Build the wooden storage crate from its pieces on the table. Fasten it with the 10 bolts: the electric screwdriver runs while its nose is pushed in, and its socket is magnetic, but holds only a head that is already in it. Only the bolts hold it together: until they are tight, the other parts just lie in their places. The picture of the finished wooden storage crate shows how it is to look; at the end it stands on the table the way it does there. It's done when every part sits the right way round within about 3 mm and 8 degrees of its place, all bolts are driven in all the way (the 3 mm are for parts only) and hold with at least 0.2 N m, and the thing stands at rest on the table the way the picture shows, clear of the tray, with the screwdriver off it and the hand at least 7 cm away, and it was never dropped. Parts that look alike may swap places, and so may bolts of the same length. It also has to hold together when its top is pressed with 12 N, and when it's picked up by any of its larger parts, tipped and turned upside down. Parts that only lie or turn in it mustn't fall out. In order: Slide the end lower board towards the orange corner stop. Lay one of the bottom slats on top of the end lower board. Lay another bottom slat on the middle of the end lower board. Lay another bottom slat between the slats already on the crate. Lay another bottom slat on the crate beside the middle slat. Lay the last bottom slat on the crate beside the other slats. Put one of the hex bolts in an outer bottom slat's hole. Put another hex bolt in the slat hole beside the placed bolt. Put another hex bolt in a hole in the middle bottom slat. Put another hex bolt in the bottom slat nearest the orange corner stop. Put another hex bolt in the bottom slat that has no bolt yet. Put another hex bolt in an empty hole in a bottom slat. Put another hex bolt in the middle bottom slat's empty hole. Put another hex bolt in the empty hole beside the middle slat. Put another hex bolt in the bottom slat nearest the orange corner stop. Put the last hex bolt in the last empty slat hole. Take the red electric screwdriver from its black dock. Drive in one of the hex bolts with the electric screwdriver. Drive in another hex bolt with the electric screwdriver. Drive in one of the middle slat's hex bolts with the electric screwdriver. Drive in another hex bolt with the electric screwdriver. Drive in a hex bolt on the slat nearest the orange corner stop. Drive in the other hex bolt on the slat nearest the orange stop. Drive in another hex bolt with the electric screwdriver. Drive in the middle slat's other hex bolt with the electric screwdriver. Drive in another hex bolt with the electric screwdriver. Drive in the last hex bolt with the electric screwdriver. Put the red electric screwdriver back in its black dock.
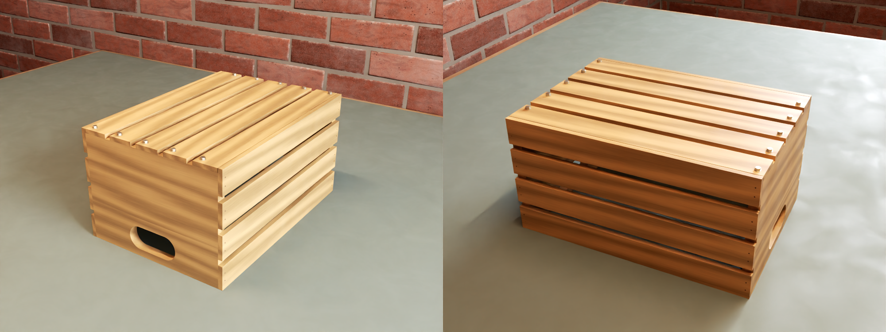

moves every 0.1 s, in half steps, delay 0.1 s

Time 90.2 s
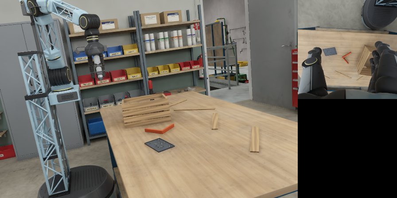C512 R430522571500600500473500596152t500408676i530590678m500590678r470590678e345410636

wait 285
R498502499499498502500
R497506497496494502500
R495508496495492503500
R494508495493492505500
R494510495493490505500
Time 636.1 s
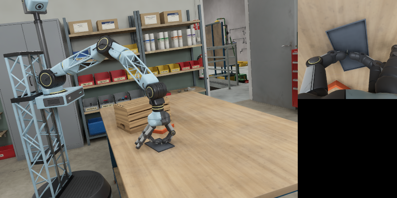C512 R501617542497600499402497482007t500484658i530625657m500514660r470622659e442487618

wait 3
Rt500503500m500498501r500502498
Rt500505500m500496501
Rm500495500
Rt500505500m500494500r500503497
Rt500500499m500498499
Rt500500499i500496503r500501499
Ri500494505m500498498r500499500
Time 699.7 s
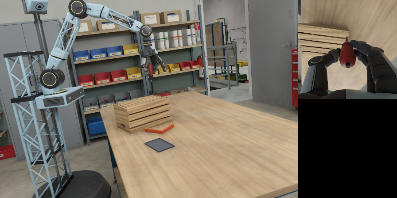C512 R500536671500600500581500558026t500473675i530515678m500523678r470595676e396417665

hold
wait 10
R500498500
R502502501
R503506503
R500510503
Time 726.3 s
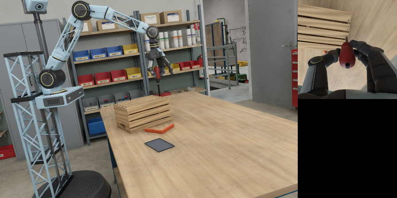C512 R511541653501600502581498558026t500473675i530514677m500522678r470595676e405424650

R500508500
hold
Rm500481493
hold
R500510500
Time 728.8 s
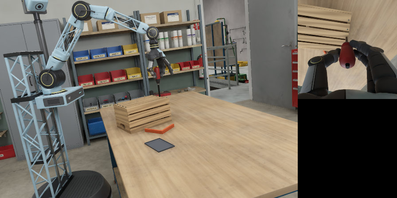C512 R511542653501600503581498559026t500473675i530514677m500522678r470595676e406424650

R500508500
R500510500
hold
hold
hold
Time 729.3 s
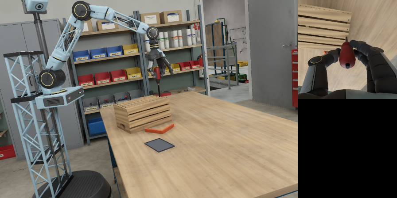C512 R512542653501600503581498558026t500473675i530514677m500522678r470595676e406424650

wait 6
R499506502
R499500502
R498494499
R498490499i500482492
R500488500
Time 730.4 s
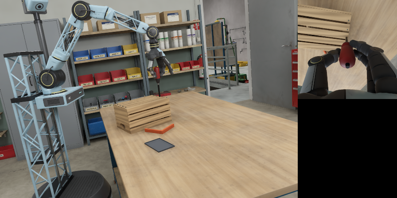C512 R511541653501600503581498558026t500473675i530514678m500522678r470595676e405424650

R500488500
hold
hold
hold
hold
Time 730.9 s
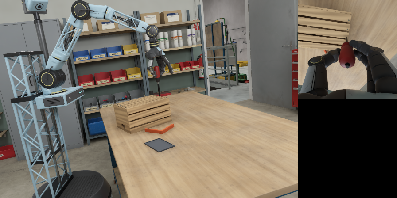C512 R511539653501600502581498558026t500473675i530514678m500522678r470595676e405423651

hold
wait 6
R501494498
R504484493
R510476482
R518482466
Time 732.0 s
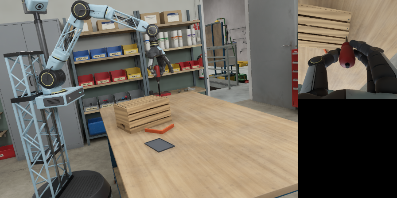C512 R512537651501600502581498558026t500473675i530514678m500522678r470595676e404423650

R525496458
R520506467
R511508481
R504504493498500499500
hold
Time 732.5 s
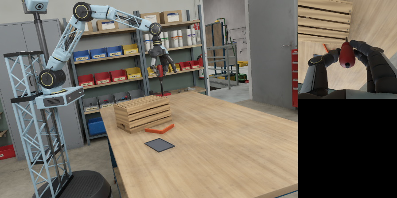C512 R517538644501600502581498558026t500473675i530514678m500522678r470595676e408426647

hold
hold
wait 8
R499502502
R500506503
R500510503
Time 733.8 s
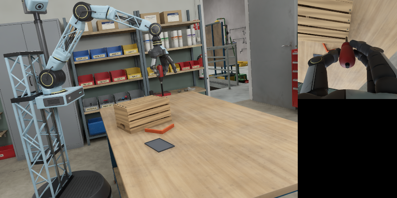C512 R517538644501600502581498558026t500473675i530514678m500522678r470595676e408426647

R500510500
R498510499
R498510499
hold
R500508500
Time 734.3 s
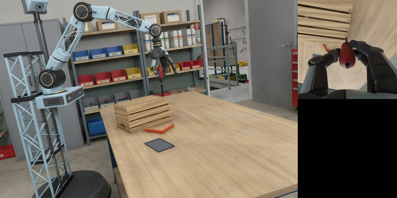C512 R517539644501600502581498558026t500473675i530514677m500522678r470595676e408427647

hold
R500508500
hold
R500508500
R500510500
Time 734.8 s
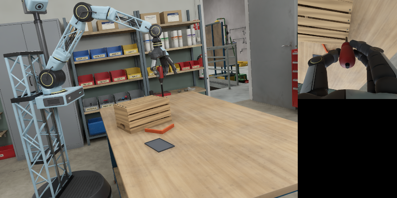C512 R517540644501600502581498558026t500473675i530514677m500522678r470595676e409427647

hold
hold
hold
hold
R498510499
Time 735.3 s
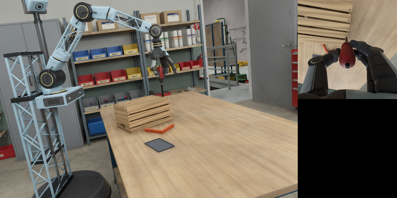C512 R517540644501600502581498558026t500473675i530514677m500522678r470595676e409427647

hold
hold
R499510502
hold
hold
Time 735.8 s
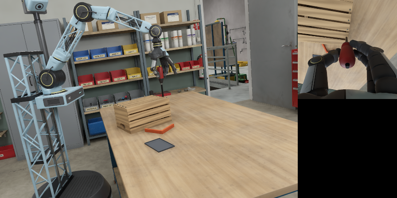C512 R517541644501600502581498558026t500473675i530514677m500522678r470595676e409427647

hold
R500510500
hold
hold
hold
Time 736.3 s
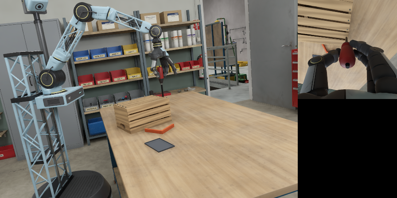C512 R517541644501600502581498558026t500473675i530514677m500522678r470595676e409427647

R498510499
hold
hold
R500510500
hold
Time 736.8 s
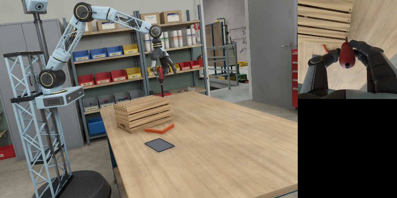C512 R517541644501600502581498558026t500473675i530514677m500522678r470595676e409427647

hold
R499510502
hold
hold
R498510499
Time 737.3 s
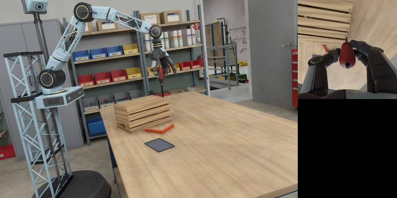C512 R517541644501600502581498558026t500473675i530514677m500522678r470595676e409427647

hold
hold
R500510500
hold
hold
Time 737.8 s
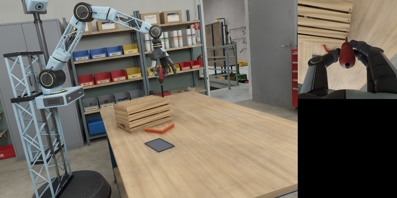C512 R517541644501600502581498558026t500473675i530514677m500522678r470595676e409427647

hold
R499510502
hold
R498510499
R498510499
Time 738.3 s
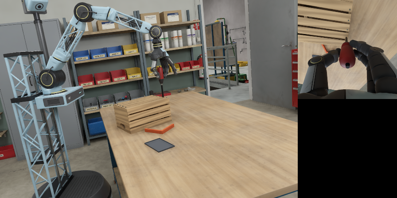C512 R517541644501600502581498558026t500473675i530514677m500522678r470595676e409427647

hold
hold
R500510500
hold
hold
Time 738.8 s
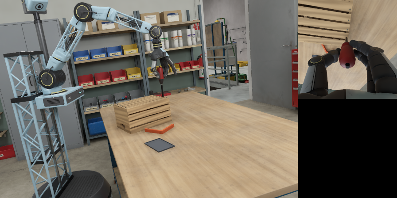C512 R517542644501600502581498558026t500473675i530514677m500522678r470595676e409427647

hold
hold
R500512500
hold
R497510500
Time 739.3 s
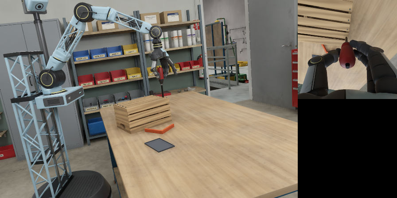C512 R517542644501600502581498558026t500473675i530514677m500522678r470595676e409427647

hold
hold
R500510500
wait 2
R500508500
R500502500
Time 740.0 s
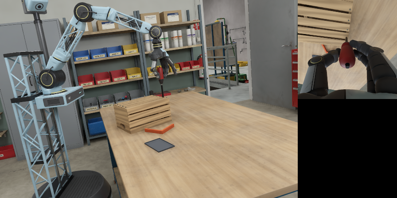C512 R517542644501600502581498558026t500473675i530514677m500522678r470595676e409427647

R500494500t500522492
R499490502
R499490502
hold
R498490499
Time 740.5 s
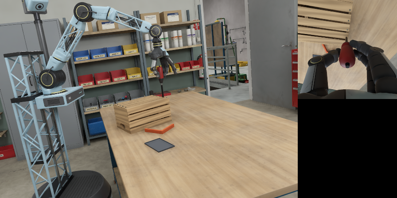C512 R517540644501600502581498558026t500472675i530514678m500522678r470595676e409427647

hold
R500498500
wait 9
R501492496
R505480488
R512478476
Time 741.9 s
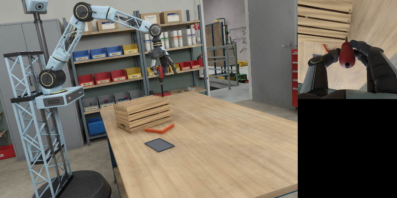C512 R517539644501600502581498558026t500472675i530514678m500522678r470595676e408427647

R522488461
R523502457
R517508467
R507506485
R503502497
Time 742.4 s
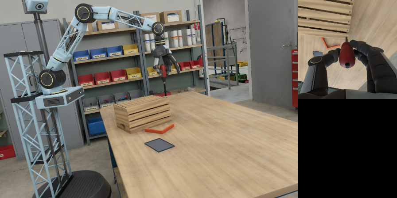C512 R522538635501600502581498558026t500472675i530514678m500522678r470595676e412430643

hold
hold
hold
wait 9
R500500500
R500504500
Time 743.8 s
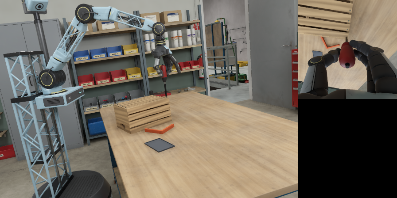C512 R522538635501600502581498558026t500472675i530514678m500522678r470595676e412430643

R501508498
R500510500
R500512500
hold
hold
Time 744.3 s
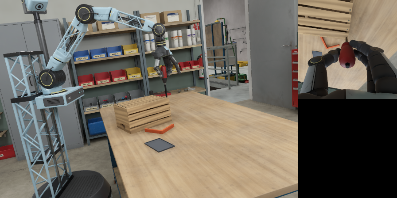C512 R522540635501600502581498558026t500473675i530514677m500522678r470595676e413431643

hold
R498508499
hold
R500508500
hold
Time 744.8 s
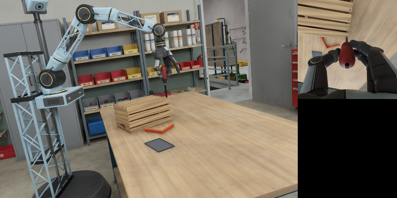C512 R522540635501600502581498558026t500472675i530514677m500522677r470595676e413431643

R500508500
R500510500
hold
hold
hold
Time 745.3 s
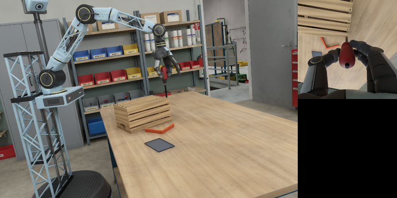C512 R522540635501600502581498558026t500473675i530514677m500522678r470595676e413431643

hold
R500510500
hold
hold
hold
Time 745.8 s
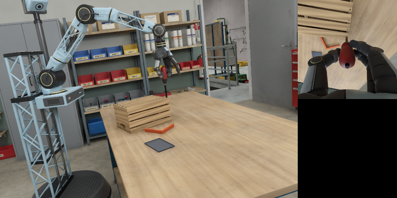C512 R522541635501600502581498558026t500473675i530514677m500522677r470595676e413431643

hold
hold
R500510500
hold
hold
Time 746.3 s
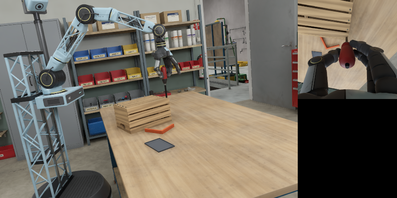C512 R522541635501600502581498558026t500473675i530514677m500522677r470595676e413431643

hold
hold
R500510500
hold
hold
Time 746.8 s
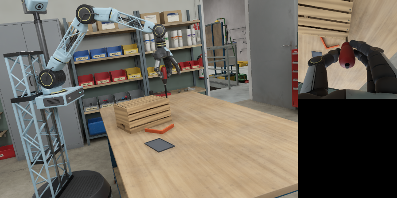C512 R522541635501600502581498558026t500473675i530514677m500522677r470595676e413431643

hold
hold
R500510500
hold
hold
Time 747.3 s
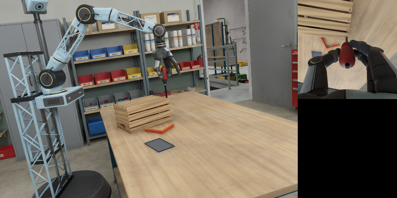C512 R522541635501600502581498558026t500473675i530514677m500522677r470595676e413431643

hold
hold
R500510500
hold
hold
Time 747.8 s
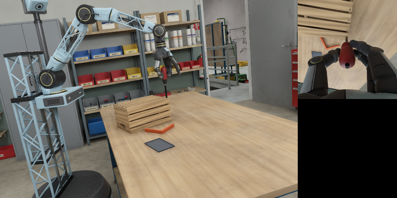C512 R522541635501600502581498558026t500473675i530514677m500522677r470595676e413432643

hold
hold
R500510500
hold
hold
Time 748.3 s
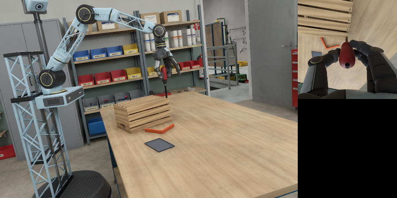C512 R522542635501600502581498558026t500473675i530514677m500522677r470595676e413432643

hold
R498510499
hold
R500510500
hold
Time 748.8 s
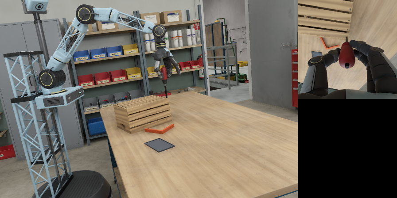C512 R522542635501600502581498559026t500473675i530514677m500522677r470595676e413432643

hold
hold
hold
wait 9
R500504500
R499498502
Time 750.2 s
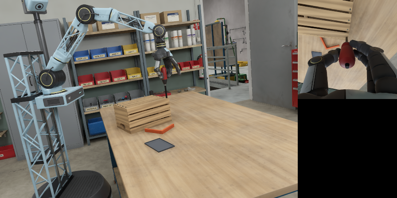C512 R522542635501600502581498558026t500472675i530514677m500522677r470595676e413432643

R499492502
R500488500
R501490498
R500490500
hold
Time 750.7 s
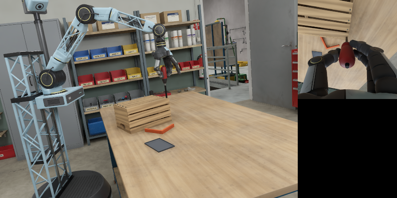C512 R522540635501600502581498558026t500472675i530514677m500522678r470595676e413431643

hold
hold
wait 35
R500496500
R500482500
R497464497
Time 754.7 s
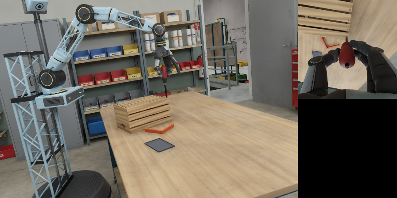C512 R522539635501600502581498558026t500472675i530514677m500522678r470595676e412431643

R473462485
R447474473
R421488460
R409494453m500482493
R403496450
